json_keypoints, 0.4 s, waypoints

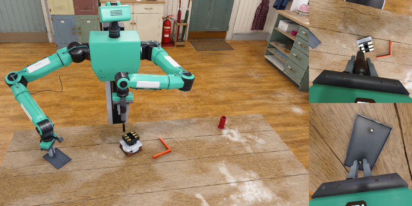R 520 -414 18, 0 0 -100, 95 -30 0, 16. L 515 20 296, -1 1 -100, 1 100 1, 34. Base. Camera 1636 -33 1166, -80 16 -58, 16 99 5
{"right": {"points": [519.8, -414.6, 138.2, 502.5, -409.0, 18.3, 536.6, -419.9, 18.2]}, "left": {"points": [516.2, 18.5, 415.9, 515.4, 46.7, 296.1, 515.1, -7.5, 295.6]}, "base": [0.0, 0.0, 0.000]}

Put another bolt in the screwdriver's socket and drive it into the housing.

{"right": {"points": [518.6, -420.8, 135.7, 502.7, -415.7, 15.7, 534.5, -425.8, 15.7]}, "left": {"points": [516.1, 18.7, 416.8, 515.3, 42.0, 297.0, 515.1, -2.8, 296.7]}}
